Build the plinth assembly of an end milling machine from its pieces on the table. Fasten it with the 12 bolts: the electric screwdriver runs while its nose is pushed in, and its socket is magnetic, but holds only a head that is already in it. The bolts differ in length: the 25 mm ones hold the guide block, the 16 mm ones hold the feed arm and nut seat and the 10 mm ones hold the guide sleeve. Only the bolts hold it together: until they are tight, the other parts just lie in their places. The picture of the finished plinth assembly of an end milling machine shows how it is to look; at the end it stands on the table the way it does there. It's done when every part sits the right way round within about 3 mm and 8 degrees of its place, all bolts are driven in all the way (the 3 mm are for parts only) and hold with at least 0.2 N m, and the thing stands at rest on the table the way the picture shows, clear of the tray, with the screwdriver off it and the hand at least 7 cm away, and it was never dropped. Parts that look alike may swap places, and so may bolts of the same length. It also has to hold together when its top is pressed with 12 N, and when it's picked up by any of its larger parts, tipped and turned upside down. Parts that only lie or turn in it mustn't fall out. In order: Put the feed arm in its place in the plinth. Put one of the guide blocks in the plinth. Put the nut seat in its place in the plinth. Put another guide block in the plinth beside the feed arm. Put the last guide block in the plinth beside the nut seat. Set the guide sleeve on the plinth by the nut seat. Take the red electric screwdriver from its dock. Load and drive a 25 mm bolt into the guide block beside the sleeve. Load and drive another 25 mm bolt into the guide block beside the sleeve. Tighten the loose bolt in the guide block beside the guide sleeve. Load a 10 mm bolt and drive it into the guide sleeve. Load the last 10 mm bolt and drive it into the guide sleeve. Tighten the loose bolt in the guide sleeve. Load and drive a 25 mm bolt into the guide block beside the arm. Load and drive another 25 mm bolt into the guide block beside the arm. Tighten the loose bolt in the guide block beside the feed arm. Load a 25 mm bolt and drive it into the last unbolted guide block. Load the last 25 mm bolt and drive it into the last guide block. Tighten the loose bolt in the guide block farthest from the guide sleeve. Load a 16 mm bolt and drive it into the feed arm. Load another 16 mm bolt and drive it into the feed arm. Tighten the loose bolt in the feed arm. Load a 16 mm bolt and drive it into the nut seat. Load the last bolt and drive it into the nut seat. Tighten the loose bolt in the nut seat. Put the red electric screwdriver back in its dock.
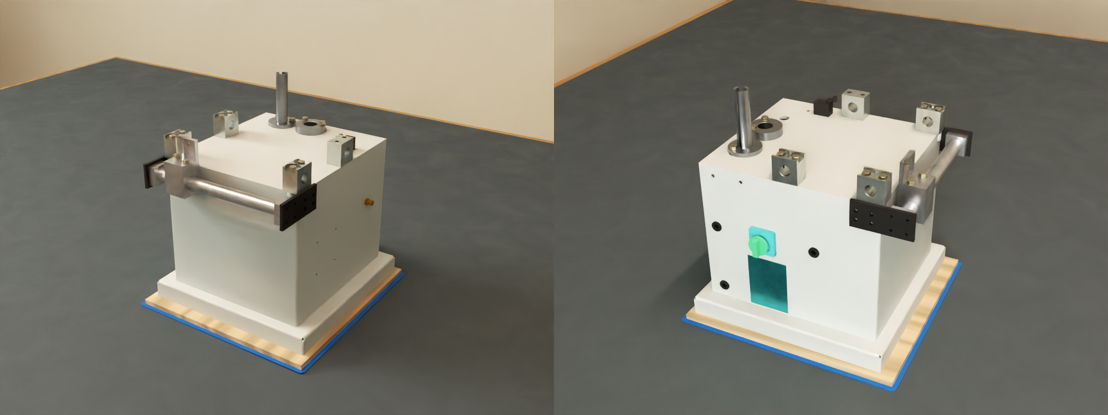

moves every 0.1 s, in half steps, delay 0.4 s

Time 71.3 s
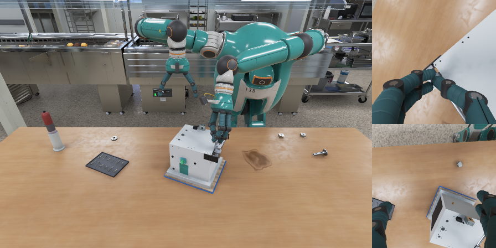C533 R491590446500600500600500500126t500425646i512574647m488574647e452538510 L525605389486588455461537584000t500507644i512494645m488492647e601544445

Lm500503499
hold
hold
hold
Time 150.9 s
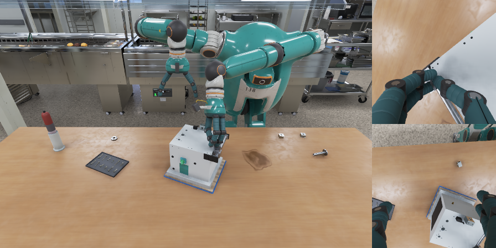C533 R491590446500600500600500500126t500425646i512574647m488574647e452537510 L523609388497587451460544580000t500507645i512496645m488494647e585555460

L505498497502500511500
L506498498503502512500
L506500498503502512500
L505500497502502511500
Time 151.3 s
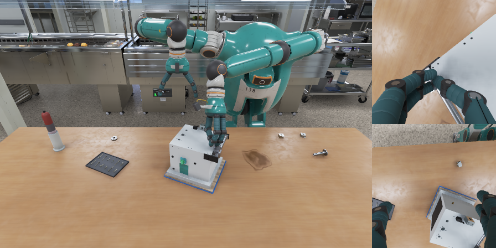C533 R491590446500600500600500500126t500425646i512574647m488574647e452538510 L523608388495587451459543580000t500507645i512496645m488494647e591550453

L503500498502502511500
L503500501501500509500
L503500501502500506500
hold
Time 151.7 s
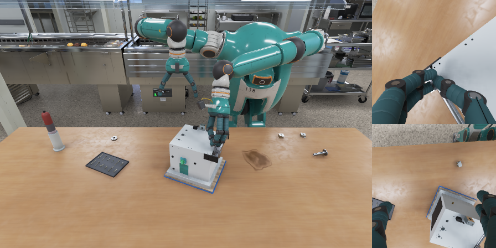C533 R491590446500600500600500500126t500425646i512574647m488574647e452538510 L524608388487587453456538581000t500507645i512496645m488494647e599547446

hold
L500502500
hold
hold
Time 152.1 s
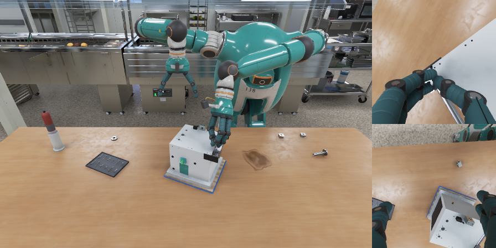C533 R491590446500600500600500500126t500425646i512574647m488574647e452538510 L524608387482587454454534582000t500507645i512496645m488494647e603546444

hold
hold
hold
hold
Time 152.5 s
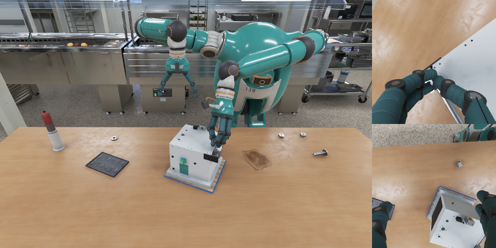C533 R491590446500600500600500500126t500425646i512574647m488574647e452538510 L524608387482587454454534582000t500507645i512496645m488494647e603546444

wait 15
Lm500506497
hold
hold
hold
hold
hold
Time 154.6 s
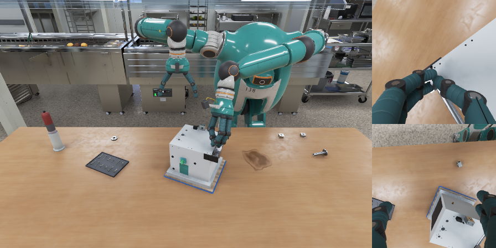C533 R491590446500600500600500500126t500425646i512574647m488574647e452538510 L524608387482587454454534582000t500507645i512496645m488494647e603546444

hold
hold
hold
hold
hold
hold
hold
hold
hold
hold
Lm500505498
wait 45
L500500500499500498500
L500500500498498497500
L500500500497498495500
L497502499
L498502501499500496500
L500502500
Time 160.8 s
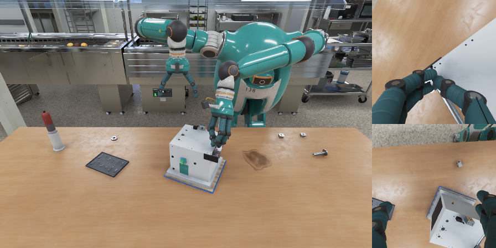C533 R491590446500600500600500500126t500425646i512574647m488574647e452538510 L524608387483587453454535582000t500507645i512496645m488494647e602546444

L500502500
hold
L500502500
hold
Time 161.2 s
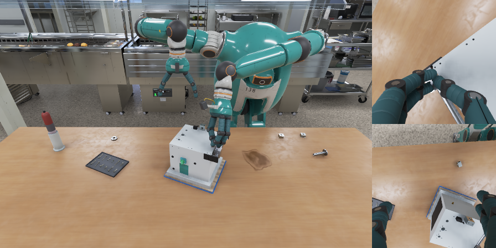C533 R491590446500600500600500500126t500425646i512574647m488574647e452538510 L524609387486587452455537581000t500507645i512496645m488494647e600547446

L500502500
hold
hold
hold
hold
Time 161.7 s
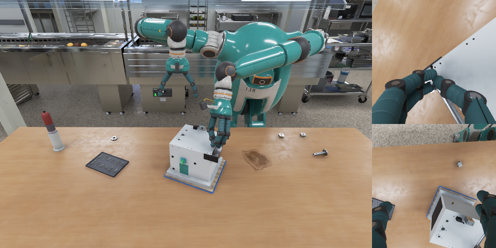C533 R491590446500600500600500500126t500425646i512574647m488574647e452538510 L524609387486587452455537581000t500507645i512496645m488494647e600547446

hold
hold
hold
hold
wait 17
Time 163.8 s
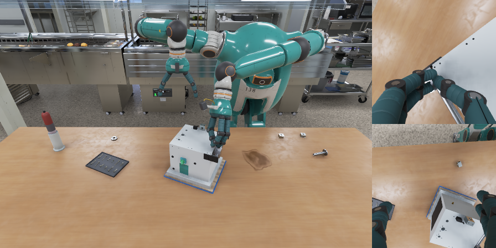C533 R491590446500600500600500500126t500425646i512574647m488574647e452538510 L524609387486587452455537581000t500507645i512497646m488494647e600547446

hold
hold
hold
hold
hold
hold
hold
hold
hold
hold
hold
hold
Li500502500
hold
hold
hold
hold
Li500501500
hold
hold
hold
Li500501499
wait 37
Lm500504499
Lt500499499i500501500m500502499
Lt500501500i500499500m500499500
Lt500502500i500498500m500498500
Lt500503500i500496500m500497500
Lt500504500i500495500m500496500
Lt500506500i500491501m500493499
Lt500504500i500490501m500495499
Li500491501
